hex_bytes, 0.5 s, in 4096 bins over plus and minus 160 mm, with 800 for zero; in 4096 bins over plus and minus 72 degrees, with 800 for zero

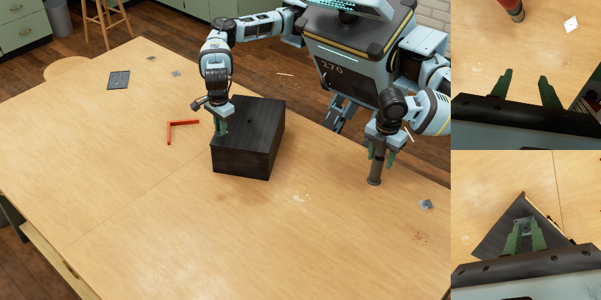R -77 1032 1259, 0 100 0, -64 0 77, 19. L 410 991 1031, 0 100 0, 71 0 -70, 50. Base. Camera 1210, -4 67 74, 100 6 0

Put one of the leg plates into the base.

8017FF847800800800FF28008008008008008008B9800800800
